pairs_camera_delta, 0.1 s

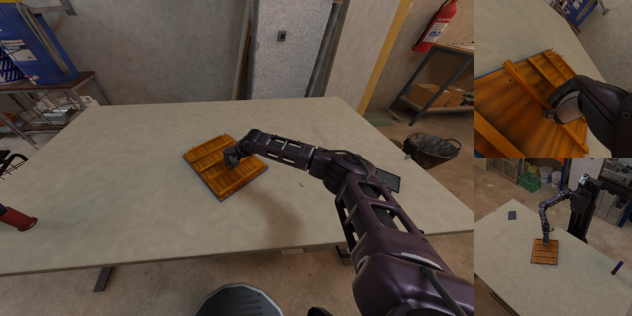R -25 31 679, 0 70 71, -73 -49 48, 7, tips 13 28 105, 18 49 105, 3 48 105, -11 45 102, -23 44 92. Base. Head -5 45. Camera 546, 0 -70 -71

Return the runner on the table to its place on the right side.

position x=+0 y=+2 z=+1 rotation rx=+0.9 ry=+0.3 rz=-0.3 grip=-7 thumb thumb_x=-1 thumb_y=+5 thumb_z=-1 index index_x=+0 index_y=-3 index_z=-1 middle middle_x=+0 middle_y=-1 middle_z=+0 ring ring_x=+0 ring_y=-1 ring_z=-1 little little_x=+0 little_y=+0 little_z=+0 | base forward=+0 left=+0 turn_left=+0.0
